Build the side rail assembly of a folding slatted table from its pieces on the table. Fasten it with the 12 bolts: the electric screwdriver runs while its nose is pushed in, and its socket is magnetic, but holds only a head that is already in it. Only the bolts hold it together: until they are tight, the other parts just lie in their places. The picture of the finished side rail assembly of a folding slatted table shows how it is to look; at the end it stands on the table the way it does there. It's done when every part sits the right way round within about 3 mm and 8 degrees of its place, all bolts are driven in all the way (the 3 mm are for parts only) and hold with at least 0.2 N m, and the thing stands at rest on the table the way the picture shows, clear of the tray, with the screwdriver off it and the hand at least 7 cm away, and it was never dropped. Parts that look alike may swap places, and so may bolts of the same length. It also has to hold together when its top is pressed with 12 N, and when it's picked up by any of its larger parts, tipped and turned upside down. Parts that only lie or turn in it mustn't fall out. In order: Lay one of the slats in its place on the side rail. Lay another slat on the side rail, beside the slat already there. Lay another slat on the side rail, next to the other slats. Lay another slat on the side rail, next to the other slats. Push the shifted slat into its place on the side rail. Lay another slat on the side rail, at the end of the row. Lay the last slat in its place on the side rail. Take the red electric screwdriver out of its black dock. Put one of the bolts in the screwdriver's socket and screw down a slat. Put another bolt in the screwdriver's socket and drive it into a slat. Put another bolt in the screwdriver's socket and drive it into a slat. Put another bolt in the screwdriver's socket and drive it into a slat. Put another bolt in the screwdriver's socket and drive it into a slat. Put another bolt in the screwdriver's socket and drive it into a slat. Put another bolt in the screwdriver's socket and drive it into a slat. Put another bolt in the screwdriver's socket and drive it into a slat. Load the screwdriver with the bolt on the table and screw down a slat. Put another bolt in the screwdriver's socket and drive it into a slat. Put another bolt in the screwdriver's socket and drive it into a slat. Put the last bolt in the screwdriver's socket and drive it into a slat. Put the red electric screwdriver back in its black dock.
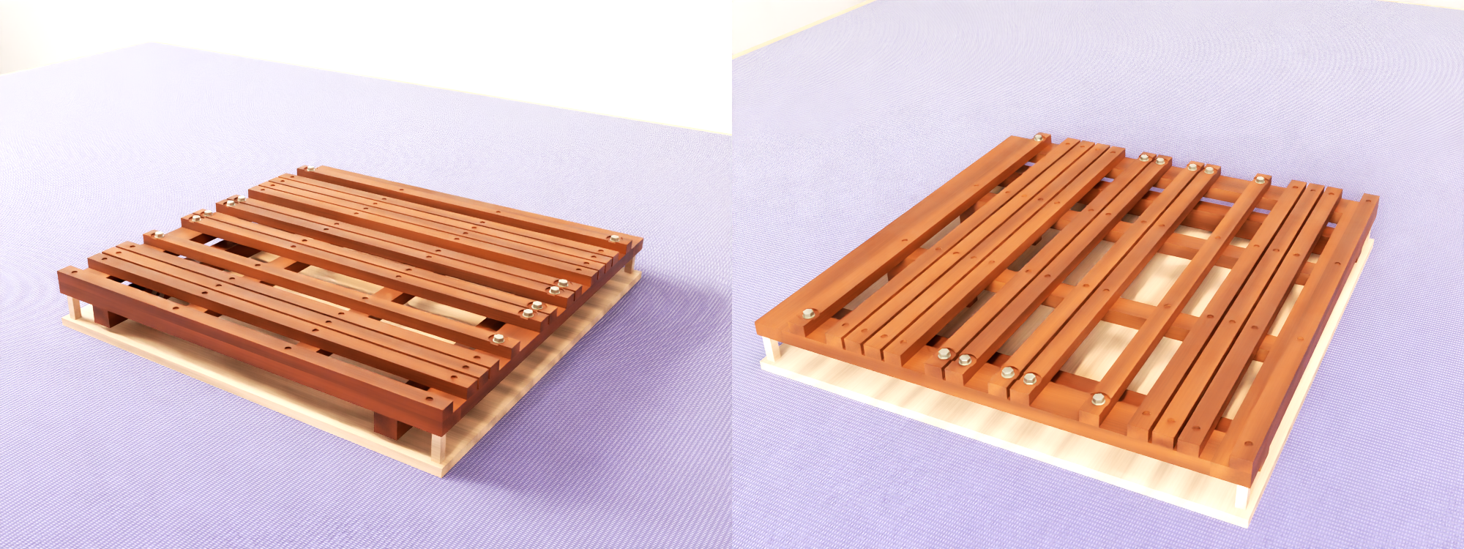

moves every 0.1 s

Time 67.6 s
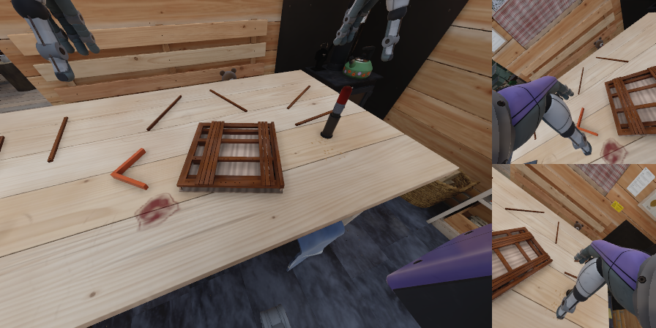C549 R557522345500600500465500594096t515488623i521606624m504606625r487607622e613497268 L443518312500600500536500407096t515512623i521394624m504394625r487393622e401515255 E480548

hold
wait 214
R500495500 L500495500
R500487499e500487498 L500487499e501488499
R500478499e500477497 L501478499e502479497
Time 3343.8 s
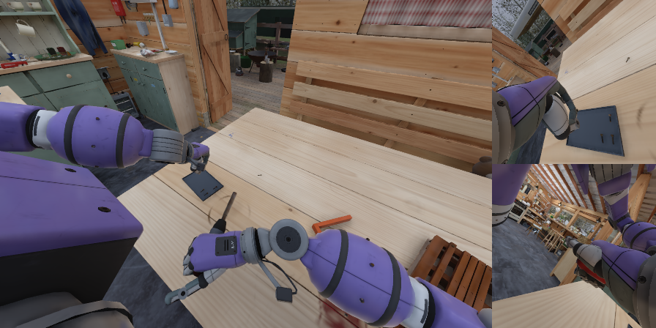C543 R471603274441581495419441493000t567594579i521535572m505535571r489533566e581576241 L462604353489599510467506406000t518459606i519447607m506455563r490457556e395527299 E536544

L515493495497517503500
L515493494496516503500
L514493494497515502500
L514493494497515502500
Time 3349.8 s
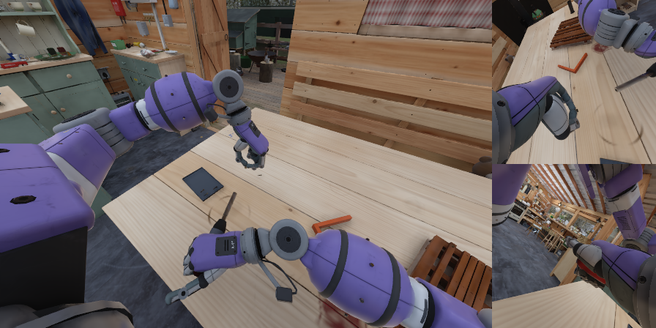C543 R471603274441581495419441493000t567594579i521535572m505535571r489533566e580576241 L501586337475597498407477530000t517459606i519447607m506455563r490457556e425548321 E536544

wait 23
Lt501494496
hold
hold
Li501505498
hold
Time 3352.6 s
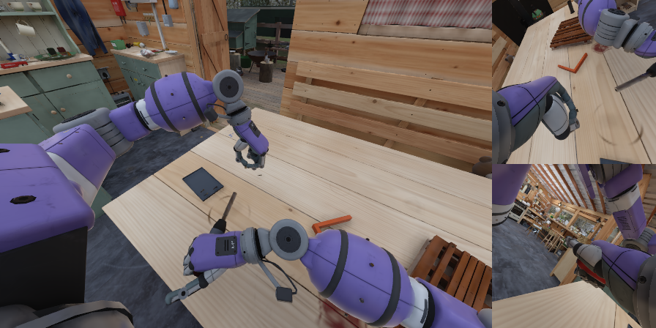C543 R471603274441581495419441493000t567594579i521535572m505535571r489533566e580576241 L501586337475597498407477530000t517459606i519447608m506455563r490457556e425548321 E536544

hold
hold
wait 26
R501499503
R501498510501500501500
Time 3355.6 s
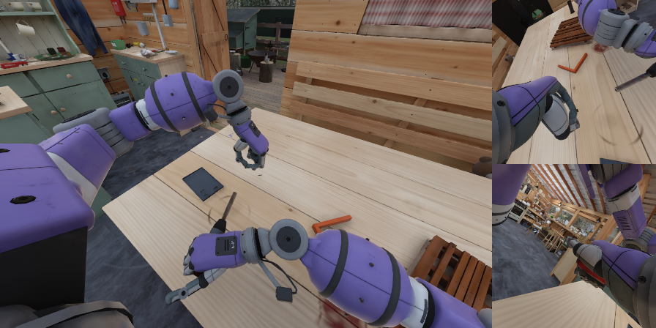C543 R472603275441581495419441493000t567594579i521535572m505535571r489533566e580576241 L501586337475597499407477530000t517459606i519447608m506455563r490457556e425548321 E536544

R502496519501501503500
R504495528501501504500
R505494534502501505500
R505494533502501505500
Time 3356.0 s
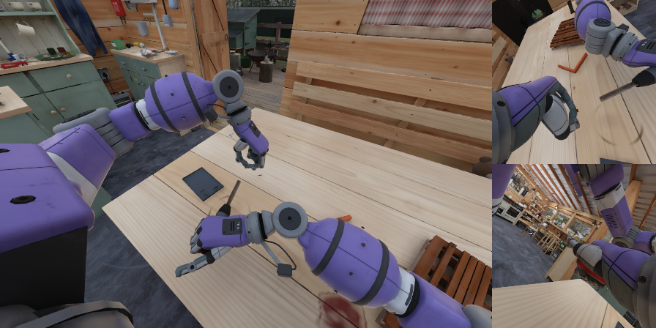C543 R473602284437578496423437493000t567594579i521535572m505535571r489533566e576578243 L501586337475597499407477530000t517459606i519447608m506455563r490457556e425548321 E536544

R506495527501501503500
R506496519501501501500
R504498511
hold
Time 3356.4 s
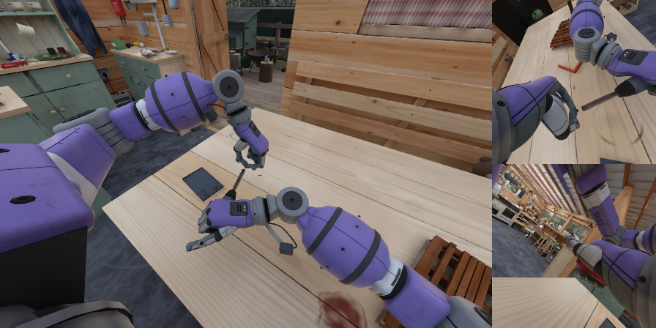C543 R475600294434575498425434493000t567594579i521535572m505535571r489533566e573578245 L501586337475597499407477530000t517459606i519447608m506455563r490457556e425548321 E536544

hold
hold
hold
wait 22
Li501504498
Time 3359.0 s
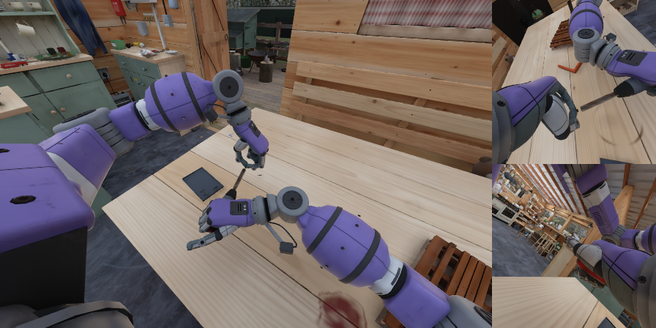C543 R475600294434575498425434493000t567594579i521535572m505535571r489533566e573578245 L501586337475597498407477530000t517459606i519447608m506455563r490457556e425548321 E536544

hold
hold
hold
hold
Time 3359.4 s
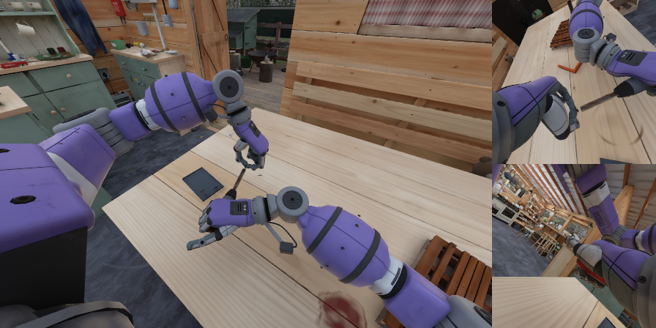C543 R475600294434575498425434493000t567594579i521535572m505535571r489533566e573578245 L501586337475597498407477530000t517459606i520447608m506455563r490457556e425548321 E536544

hold
hold
hold
hold
